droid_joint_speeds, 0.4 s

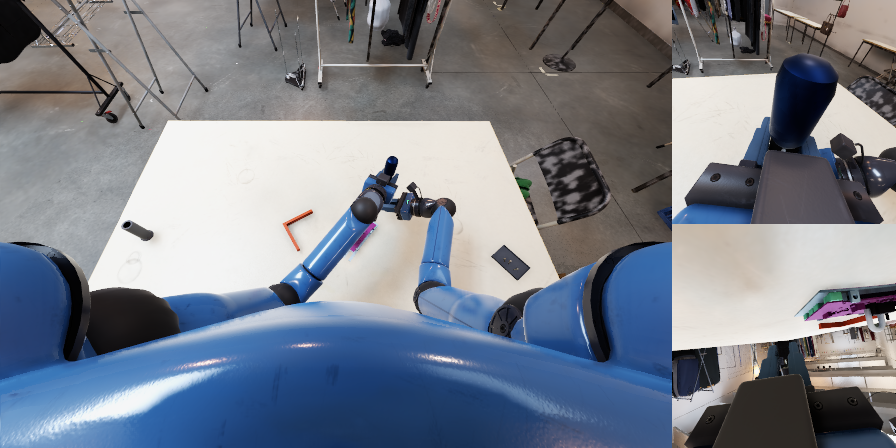R joints 20 10 78 60 -84 91, 556 -181 71, 38 78 -49, -90 44 0, 16. L joints -42 13 94 -19 -39 20, 582 -180 216, 82 -47 -34, -49 -87 1, 35. Torso joints 676. Base. Head 0 63. Camera 94 0 821, 45 0 -89, 0 -100 0

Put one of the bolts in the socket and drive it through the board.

[0.08, -0.02, 0.13, -0.02, -0.17, 0.01, 0.83, 0.05, -0.09, 0.37, 0.36, -0.30, -0.40, 0.99, 0.000, 0.000, 0.000, 0.000, 0.00, 0.00]
